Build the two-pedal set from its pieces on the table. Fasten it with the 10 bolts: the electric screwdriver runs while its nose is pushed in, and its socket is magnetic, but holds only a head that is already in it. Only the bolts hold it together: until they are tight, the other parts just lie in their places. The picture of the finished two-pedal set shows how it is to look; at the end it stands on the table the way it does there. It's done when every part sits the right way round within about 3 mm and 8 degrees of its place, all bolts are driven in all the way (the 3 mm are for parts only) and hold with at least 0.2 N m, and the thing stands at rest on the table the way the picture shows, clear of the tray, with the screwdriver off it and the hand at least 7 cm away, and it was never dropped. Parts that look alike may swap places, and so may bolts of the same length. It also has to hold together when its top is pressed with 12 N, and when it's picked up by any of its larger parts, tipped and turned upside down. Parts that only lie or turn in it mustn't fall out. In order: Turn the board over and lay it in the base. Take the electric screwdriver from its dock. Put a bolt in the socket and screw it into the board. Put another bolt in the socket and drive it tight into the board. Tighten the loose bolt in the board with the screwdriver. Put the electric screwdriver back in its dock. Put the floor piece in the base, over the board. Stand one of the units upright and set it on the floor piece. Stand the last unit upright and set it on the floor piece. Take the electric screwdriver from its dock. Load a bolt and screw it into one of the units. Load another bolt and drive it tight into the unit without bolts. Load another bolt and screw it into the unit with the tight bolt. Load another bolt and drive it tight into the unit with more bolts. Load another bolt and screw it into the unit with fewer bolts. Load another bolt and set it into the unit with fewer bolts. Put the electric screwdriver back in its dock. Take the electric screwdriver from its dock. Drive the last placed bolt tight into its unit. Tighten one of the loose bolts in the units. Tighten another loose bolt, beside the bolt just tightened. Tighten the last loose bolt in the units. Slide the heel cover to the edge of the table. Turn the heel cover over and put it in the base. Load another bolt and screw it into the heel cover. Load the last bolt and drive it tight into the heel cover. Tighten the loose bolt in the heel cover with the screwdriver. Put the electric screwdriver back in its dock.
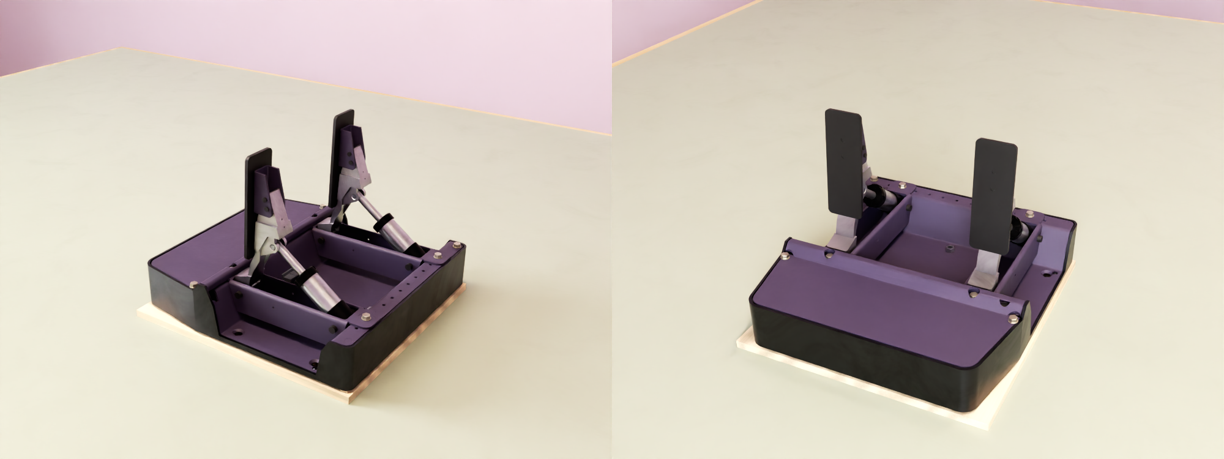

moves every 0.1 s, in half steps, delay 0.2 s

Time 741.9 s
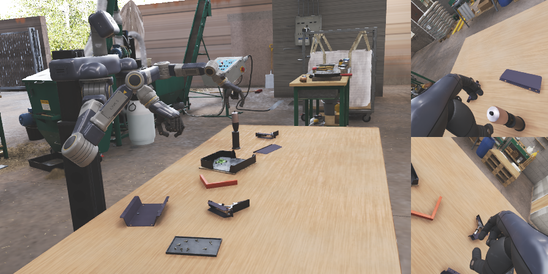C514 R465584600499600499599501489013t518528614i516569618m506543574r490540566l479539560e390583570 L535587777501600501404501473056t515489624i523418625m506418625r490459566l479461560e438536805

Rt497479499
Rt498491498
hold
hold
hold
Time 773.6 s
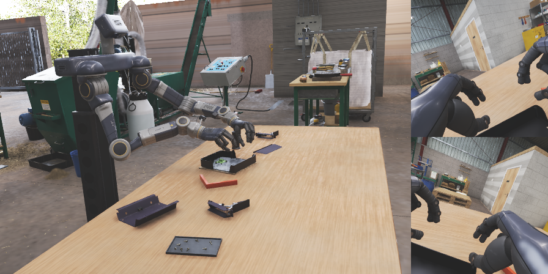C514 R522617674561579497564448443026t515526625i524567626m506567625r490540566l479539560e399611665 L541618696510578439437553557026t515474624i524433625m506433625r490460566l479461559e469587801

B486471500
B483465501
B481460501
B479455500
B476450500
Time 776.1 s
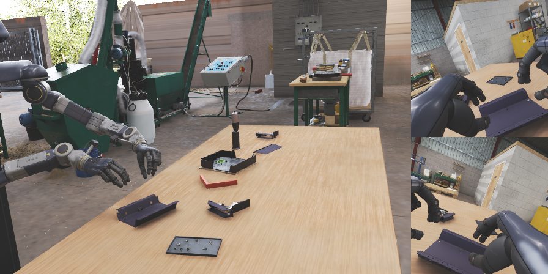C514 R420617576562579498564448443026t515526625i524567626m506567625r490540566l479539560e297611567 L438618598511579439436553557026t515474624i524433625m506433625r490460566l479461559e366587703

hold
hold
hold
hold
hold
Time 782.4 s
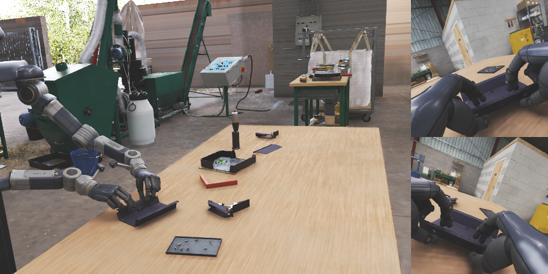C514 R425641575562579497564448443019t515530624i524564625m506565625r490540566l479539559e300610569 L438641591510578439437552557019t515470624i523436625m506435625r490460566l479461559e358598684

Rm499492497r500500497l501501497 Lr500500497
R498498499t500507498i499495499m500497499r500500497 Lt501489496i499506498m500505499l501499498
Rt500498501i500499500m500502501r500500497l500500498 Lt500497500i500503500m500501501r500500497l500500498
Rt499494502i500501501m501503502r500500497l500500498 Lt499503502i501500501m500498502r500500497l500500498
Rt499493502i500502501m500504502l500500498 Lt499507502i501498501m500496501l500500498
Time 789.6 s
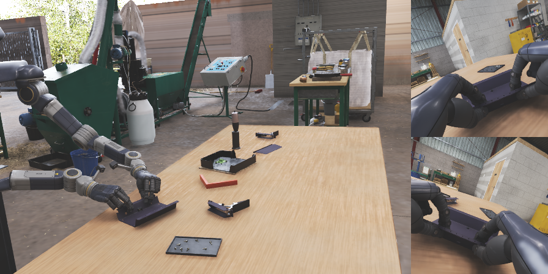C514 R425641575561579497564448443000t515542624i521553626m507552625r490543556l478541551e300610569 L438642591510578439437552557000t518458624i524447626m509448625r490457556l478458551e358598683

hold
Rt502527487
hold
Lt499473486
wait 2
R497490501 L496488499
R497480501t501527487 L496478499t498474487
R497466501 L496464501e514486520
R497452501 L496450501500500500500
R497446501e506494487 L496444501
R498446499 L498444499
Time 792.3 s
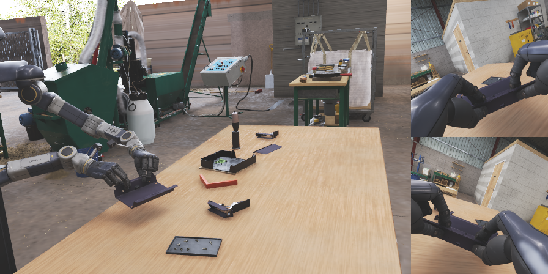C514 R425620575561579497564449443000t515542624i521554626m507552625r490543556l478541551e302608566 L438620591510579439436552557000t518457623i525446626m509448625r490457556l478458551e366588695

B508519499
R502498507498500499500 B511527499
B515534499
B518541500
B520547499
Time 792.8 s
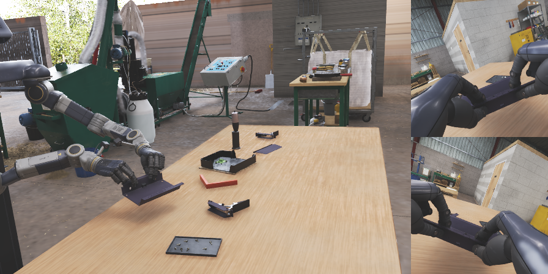C514 R431620582561579497564448443000t514542624i521554626m507552625r490543556l478541551e307608572 L445620598510579439437552557000t518457623i525446626m509448625r490457556l478458551e372588701

B522552499
B524555499
B525559499
B526562498
B527564498
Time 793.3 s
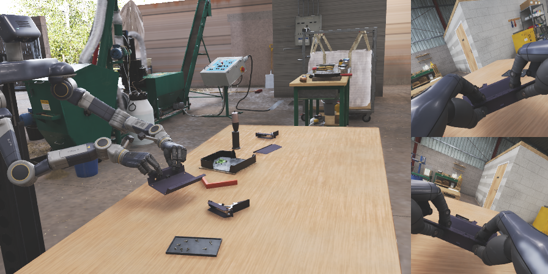C514 R455620606561579497563448442000t515542624i521554626m507552625r490543556l478541551e332608598 L468620621509579439437552558000t518457623i525446626m509448625r490457556l478458551e397588726

B528564499
B527564499
B527563499
Lm496514492 B526561499
Lt496474487 B524557499
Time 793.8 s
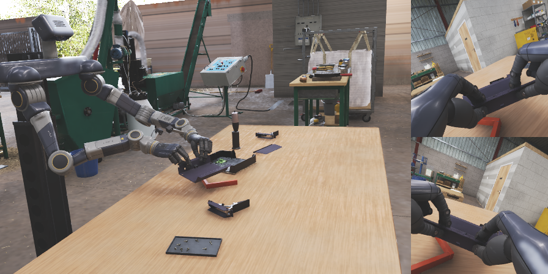C514 R478620630561579496563449442000t515542624i521554626m507552625r490543556l478541551e353608619 L492621645509579439437552558000t518457623i525446626m509448625r490457556l478458551e418588748

B522553498
B521548499
Rt499526487 B518542499
Lt496475487 B515535499
B512528499
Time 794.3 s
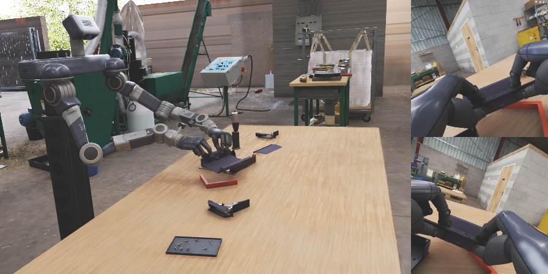C514 R502620654561579496563448442000t514542624i521554626m507552625r490543556l478541551e379608646 L516621669509579439437552558000t517457623i525446626m508448625r490457556l478458551e445588774

B509521500
B506514500
hold
hold
hold
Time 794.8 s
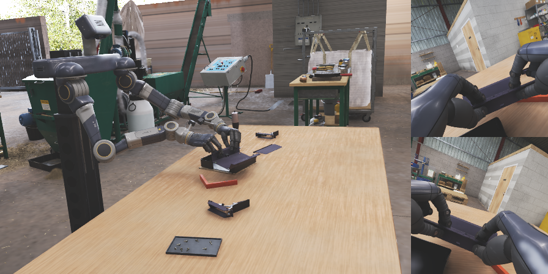C514 R509620661561579496563448442000t514542624i521554626m507552625r490543556l478541551e386608654 L523621677508579439437552558000t517457623i525446626m508448625r490457556l478458551e452588782

Lt496475487
hold
hold
Lt495475487
hold
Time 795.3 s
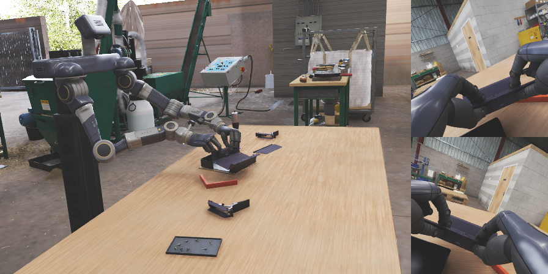C514 R509620661561579496563448442000t514542624i521554626m507552625r490543556l478541551e386608654 L523621676509579439437552558000t517457623i525446626m508448625r490457556l478458551e452588782

R496496499
hold
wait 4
R497496501
R497496509 L495494509
R495494520 L493494519
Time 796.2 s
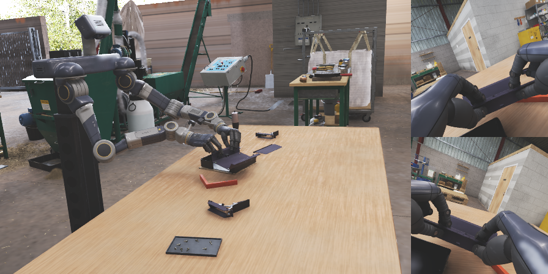C514 R509620661561579496563448442000t514542624i521554626m507552625r490543556l478541551e386608654 L523620676509579439437552558000t517457623i525446626m508448625r490457556l478458551e452588782

R496492530498498499500 L493492532500498500500
R497492539498496499500 L492490542500496500500
R497492546501496498500 L493490546
R497492546501496498500 L493492544498496499500
R496492543 L493492544
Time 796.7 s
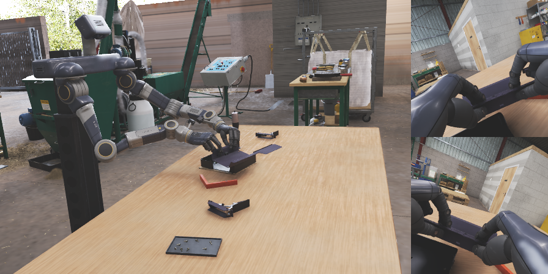C514 R509619668561579497564448443000t514542624i521554626m507552625r490543556l478541551e388608656 L522619684510579439436552557000t516457623i525446626m508448625r490457556l478458551e450588790

R495492545498496499500 L493492544500498500500e489498537
R497492546498496499500 L493492544501498498500
R498492544500496500500 L493492544501496498500
R498492544501496498500 L491494544500496500500
R496492543501496498500 L491492544
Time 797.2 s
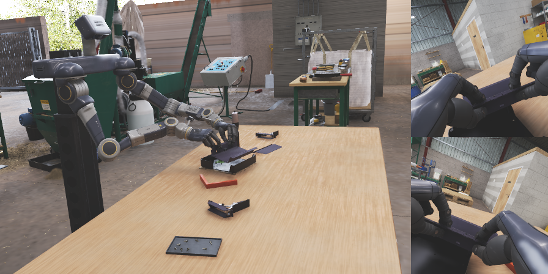C514 R509618680561579499566448445000t514542624i521554626m507552625r490543556l478541551e390608660 L521618696512579440435552555000t516457623i525446626m508448625r490457556l478458551e446589800

R496494541498496499500 L490494541500498500500
R496494537 L492494535
R496498530500498500500e513492505 L494500530500498500500t497475488
R496502524501498498500 L494504523
R497508516501498498500 L493508514
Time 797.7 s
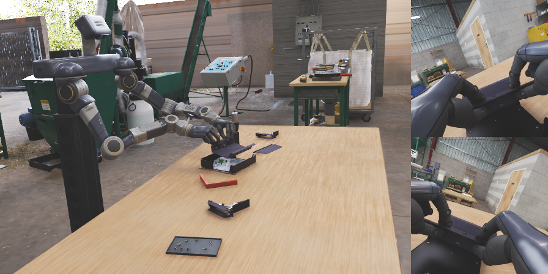C514 R508617691561579500567448447000t514542624i521554626m507552625r490543556l478541551e393607662 L520617707514579440433552553000t516457623i525446626m508448625r490457556l478458551e441590806

R496512511 L496510511
R495518507 L495516507501498498500
R497522503 L493520502e492510493
R496520501 L494520500
R496518501 L496520499t497475487
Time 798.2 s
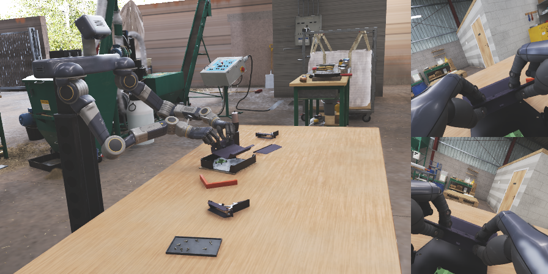C514 R508620695562579501568448448000t514542624i521554626m507552625r490543556l478541551e393607663 L520621712514579440432552552000t516457623i525446626m508448625r490457556l478458551e438593807

R496516499 L496516499
R498510499 L496508499i496513495
R496504499
R496500499 L496498499
Rt499526488 Li497514494m497515491
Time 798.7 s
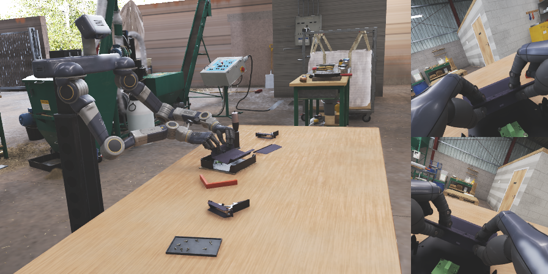C514 R508626695561579502568448448000t514542624i521554626m507552625r490543556l478541551e392607664 L520626712515579440432552552000t516457623i524446626m508448625r490457556l478458551e435596805

hold
hold
Li496512495m498514492
Lm499513492
hold
hold
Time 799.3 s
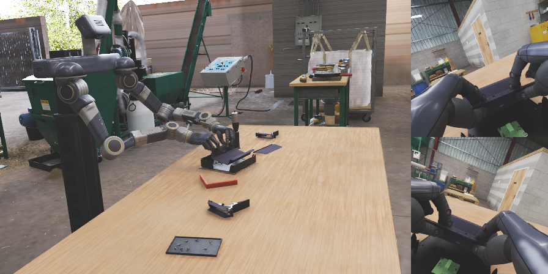C514 R507626695562579502568448448000t514542624i521554626m507552625r490543556l478541551e392607664 L520626712515579440432552552000t516457623i526446626m507448625r490457556l478458551e436596805

Lt499475488i496513494m504509495
hold
Li496514494
Rt498526487 Lt498476488m501513493
Lt498477488m500514492
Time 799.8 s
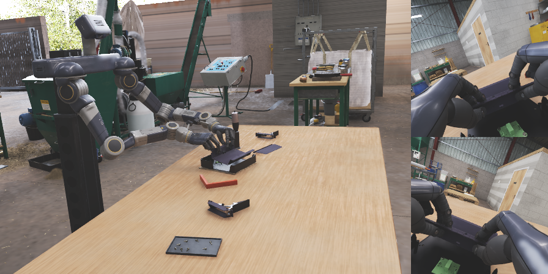C514 R508626695562579502568448448000t514542624i521554626m507552625r490543556l478541551e392607664 L520626712515579440432552552000t515457623i525445626m505447626r490457556l478458551e435596805

hold
Lm498515491
Lm502511493
Lt499475488m503510494
hold
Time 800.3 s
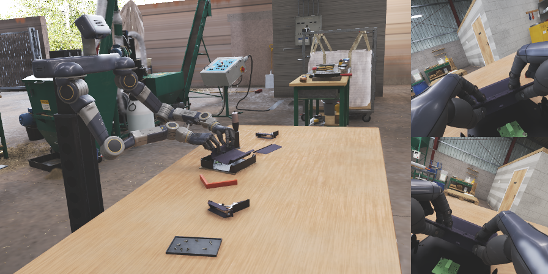C514 R508626695561579502568448448000t514542624i521554626m507552625r490543556l478541551e392607664 L520626712515579440432552552000t515457623i525446626m502448625r490457556l478458551e435596805

Lt498476488m502512493
Li495515493
hold
Lm496514491
hold
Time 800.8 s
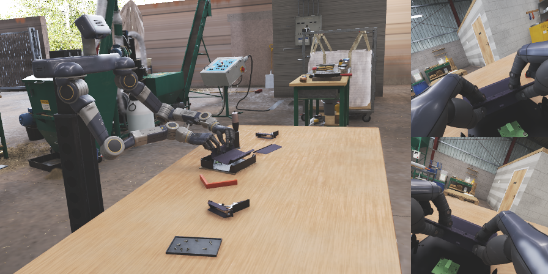C514 R508626695562579502568448447000t514542624i521554626m507552625r490543556l478541551e392607664 L520626712515579440432552552000t516457623i525446626m508448625r490457556l478458551e435596805

Lt498476488
hold
hold
Lm496514491
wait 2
Lt499476488m499513492
Li496515493
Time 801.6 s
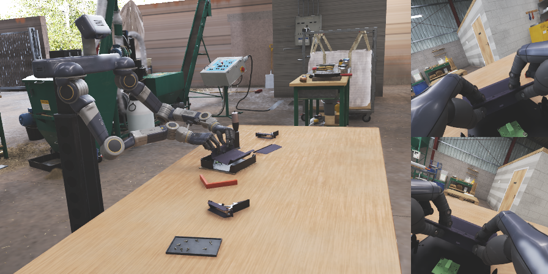C514 R508626695561579502568448448000t514542624i521554626m507552625r490543556l478541551e392607664 L520626712515579440432552552000t515457623i524446626m506448625r490457556l478458551e435596805

Lm501512493
Li497516493m503511494
hold
Lm497514491
Li494513494
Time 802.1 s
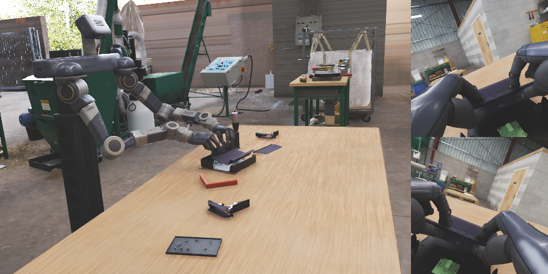C514 R508626695561579502568448447000t514542624i521554626m507552625r490543556l478541551e392607664 L520626712515579440432552552000t516457623i526446626m508448625r490457556l478458551e435596805

Li493512495m498514492
Li493513495m501511494
Li495515493
Li496517492m499513492
Lm497514491
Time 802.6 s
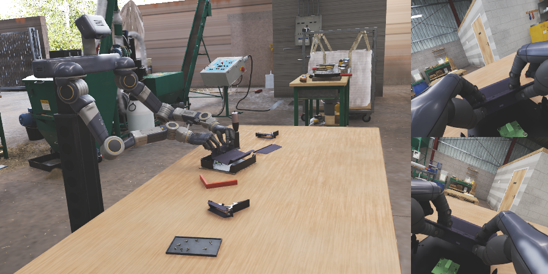C514 R508626695562579502568448447000t514542624i521553626m507552625r490543556l478541551e392607664 L520626712515579441432552552000t515457623i524445626m506448625r490457556l478458551e436596805

Li495515493
Li493513494m499513493
Lt499475488m499512493
Li494515493
Lm504510494
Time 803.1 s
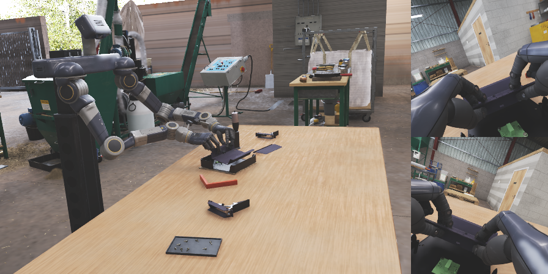C514 R507626695562579502568448448000t514542624i521553626m507552625r490543556l478541551e392607664 L520626712515579441432552552000t515458623i526446626m504448625r490457556l478458551e436596805

Li495516492
Lm503511494
Li495517492m501512493
Li497518492
Li499519492
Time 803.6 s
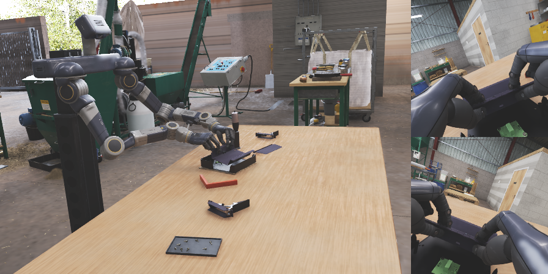C514 R508626695561579502568448448000t514542624i521553626m507552625r490543556l478541551e392607664 L520626712515579440432552552000t515457623i522446625m505448625r490457556l478458551e435596805

Lt500475488m496513492
Lt498475488i497517492
Li496515493
hold
Li492512495m496512493
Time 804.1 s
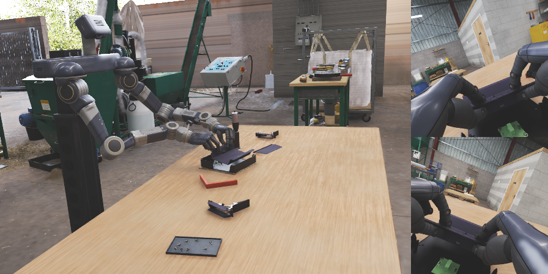C514 R507626695561579502568448448000t514542624i521553626m507552625r490543556l478541551e392607664 L520626712515579440432552552000t516458623i526447626m509448625r490457556l478458551e435596805

Li494514494
Rm497485490 L496496499498502499500t498474488i495515493
Li495516493
Li494515493
hold
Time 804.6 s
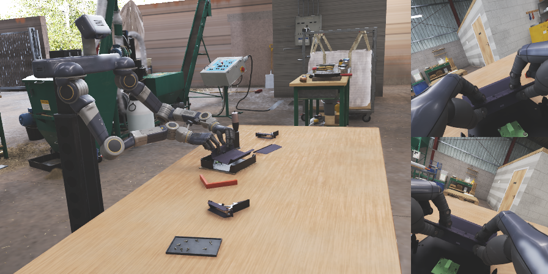C514 R507626695561579502568448447000t514542624i521553626m507552625r490543556l478541551e392607664 L520626712515579440432552552000t516458624i526446626m509449625r490457556l478458551e435596805

Li498518492
Li498517492
Lt500474487i499518491
Li500518491
L496496501i497516492m496513492
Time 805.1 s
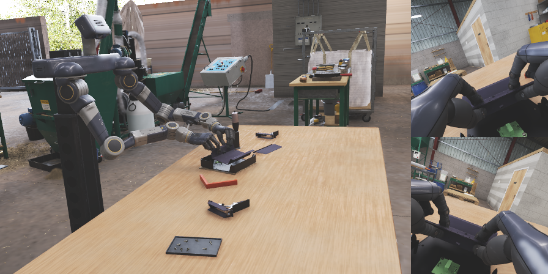C514 R508626695561579502568448448000t514542624i521553626m507552625r490543556l478541551e392607664 L520626712514579440432552552000t515459624i522447626m508448625r490457556l478458551e435597805

Li499517492
hold
hold
Lm496514492
hold
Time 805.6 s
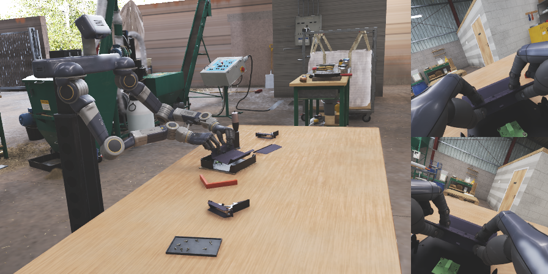C514 R508626695561579502568448448000t514542624i521553626m507552625r490543556l478541551e392607664 L520626712514579440432552552000t515459624i520447625m509449625r490457556l478458551e435597805

Li500518491
Lm498512492
Lm499512493
Li499517492
Lm496515491
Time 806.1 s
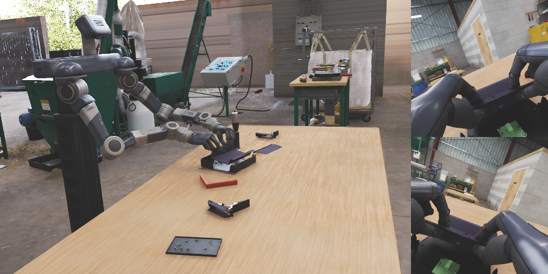C514 R508626695561579502568448448000t514542624i521553626m507552625r490543556l478541551e392607664 L520626712514579440432552552000t515458624i520447625m508448625r490457556l478458551e435597805

Lt499474487i497514494
Li494508497m497513492
Li495509496m498511493
Li497514493m500510494
Lm502508495
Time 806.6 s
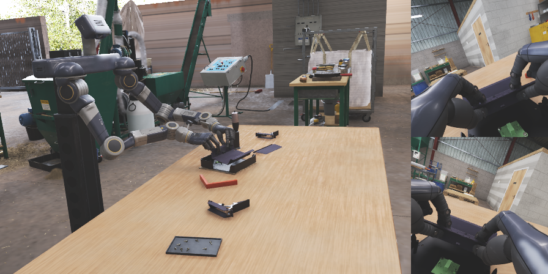C514 R508626695562579501568448447000t514542624i521553626m507552625r490543556l478541551e392607664 L520626712514579440432552552000t516458624i524446626m504449625r490457556l478458551e435597805

L496496499i496514494m500510494
Lm497513492
Lt498475488m498513493
Lm499511494
Lm496514492
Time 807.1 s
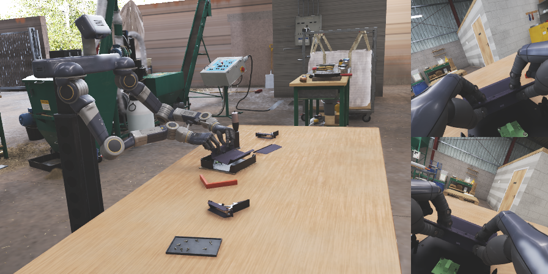C514 R507626695561579502568448447000t514542624i521553626m507552625r490543556l478541551e392607664 L520626712514579440432552552000t516458623i525446626m507448625r490457556l478458551e435597805

hold
Lm500510494
Lm500511494
hold
hold
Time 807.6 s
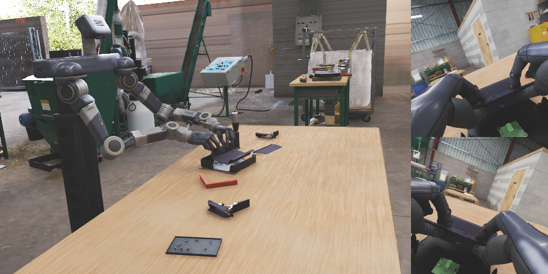C514 R507626695561579502568448447000t514542624i521553626m507552625r490543556l478541551e392607664 L520626712514579440432552552000t516458623i525446626m505449625r490457556l478458551e435597805

Lm497513492
hold
hold
Lm496513492
hold
hold
hold
Lt499474487
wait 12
Lm496514492
hold
hold
Lt500474487m497513492
hold
Lm498512493
Lm500510495
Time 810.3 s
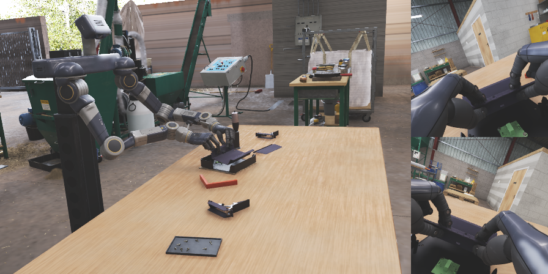C514 R507626695561579502568448447000t514542624i521553626m507552625r490543556l478541551e392607664 L520626712514579440432552552000t516458623i525446626m507449625r490457556l478458551e435597805

Li495515494
Lm499511494
Lt500475488i495515493
Li496516493m500511494
Lm502509495
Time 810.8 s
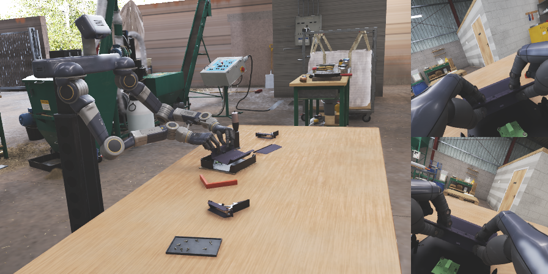C514 R507626695561579502568448447000t514542624i521553626m507552625r490543556l478541551e392607664 L520626712514579440432552552000t515458623i524446626m503448625r490457556l478458551e435597805

Li496516493
Li495515493m501510494
Li496516493m500511494
Li498519491m499512493
Li498518492
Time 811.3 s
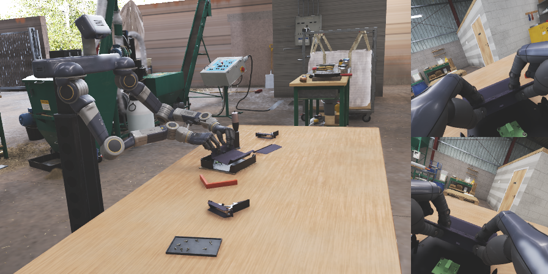C514 R508626695561579502568448447000t514542624i521553626m507552625r490543556l478541551e392607664 L520626712514579440432552552000t515458623i522446626m507448626r490457556l478458551e435597805

Li496516493
Li497517492m501510495
Li500521490m502509495
Lt502475488i500520490
Li500520490m501510494
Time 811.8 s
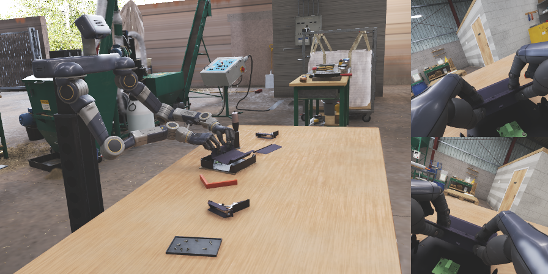C514 R508626695561579502568448448000t514542624i521553626m507552625r490543556l478541551e392607664 L519626711514579440433552552000t514458623i518446625m504448626r490457556l478458551e435597805

Lt500475488i497516493m500511494
hold
hold
Li499519491m501510494
Li500520490
